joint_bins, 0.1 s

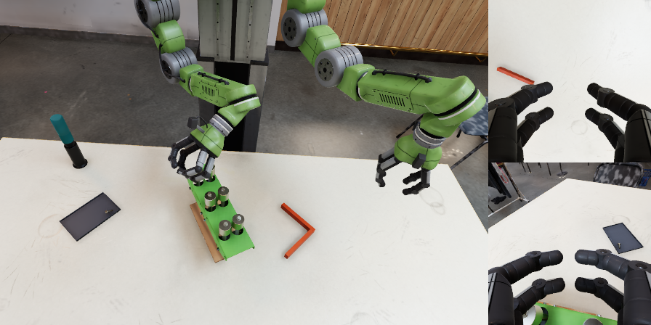R joints -43 -13 32 87 81 119 -46, 491 -110 990, 60 -60 -53, -76 -64 -13, 12, tips 18 -14 131, 18 14 131, -18 13 130, -18 -14 130. L joints 30 7 59 48 62 -150 -79, 498 441 1019, 0 0 -100, 35 94 0, 42, tips 18 29 147, 18 -29 147, -18 -29 146, -18 29 147. Torso joints 800. Base. Camera 970 25 1591, -66 4 -75, -2 100 7

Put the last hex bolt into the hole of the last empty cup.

146 124 129 138 147 127 121 27 128 128 128 128 128 128 128 128 128 128 128 128 128 128 130 127 129 127 129 84 128 128 128 128 128 128 128 128 128 128 128 128 126 128 128 128
